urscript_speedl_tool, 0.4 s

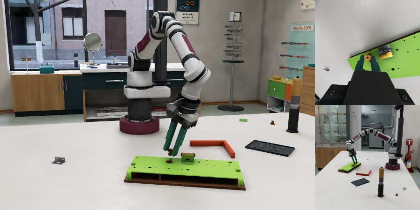R 42 323 912, -26 94 21, 74 34 -59, 20. Camera 385, 0 20 98, 100 -1 0

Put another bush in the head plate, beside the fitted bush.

speedl(in_tool([0.001, 0.007, 0.012, -0.01, 0.01, -0.03]), a=5)
rq_move(255)
